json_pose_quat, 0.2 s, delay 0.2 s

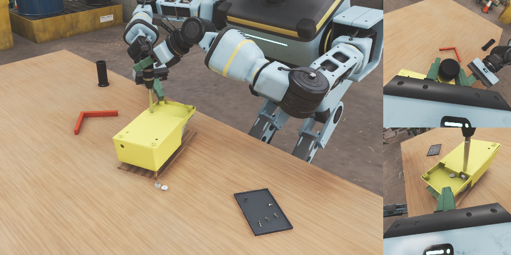R 452 -192 127, 29 83 -48, 95 -32 2, 0. L 543 -162 265, 36 -75 -55, -90 -44 1, 33. Base. Camera 1160 668 656, -61 -61 -51, -71 70 0
{"right": {"position": [0.452, -0.192, 0.127], "rotation": [0.290, -0.698, -0.505, -0.417], "gripper": 0.000}, "left": {"position": [0.543, -0.162, 0.265], "rotation": [0.254, 0.748, -0.465, 0.401], "gripper": 0.033}, "base": [0.000, 0.000, 0.000]}

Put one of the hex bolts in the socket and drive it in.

{"right": {"position": [0.452, -0.192, 0.114], "rotation": [0.288, -0.706, -0.508, -0.402]}, "left": {"position": [0.544, -0.160, 0.259], "rotation": [0.261, 0.743, -0.467, 0.403], "gripper": 0.001}}
